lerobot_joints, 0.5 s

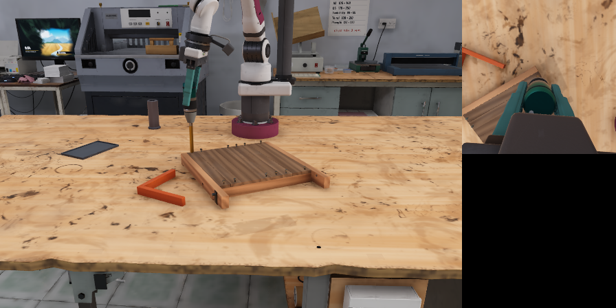R joints 23 18 109 -31 60 70, 326 -187 185, -3 -20 -98, -98 18 0, 35. Camera 1349 -32 384, -94 -4 -33, -4 100 -1
{"j1.pos": 22.5, "j2.pos": 17.6, "j3.pos": 109.3, "j4.pos": -30.7, "j5.pos": 60.1, "j6.pos": 70.3, "grip.pos": 44}

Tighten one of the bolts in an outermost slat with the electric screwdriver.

{"j1.pos": 22.7, "j2.pos": 17.9, "j3.pos": 109.7, "j4.pos": -30.3, "j5.pos": 59.0, "j6.pos": 70.7, "grip.pos": 32}
